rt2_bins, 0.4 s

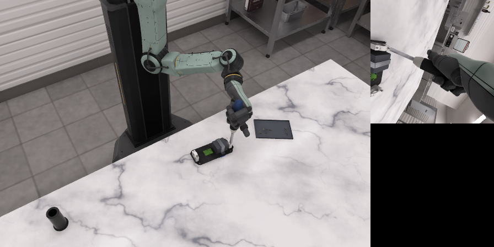R 523 4 176, 31 -88 -34, 94 35 -4, 0, tips 79 114 95, 28 38 85, 7 37 70, -15 37 61. Camera 1016 -461 996, -55 34 -76, 53 85 0

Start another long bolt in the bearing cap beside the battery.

0 128 127 125 128 128 128 255 128 128 128 128 128 128 128 128 128 128 128 128
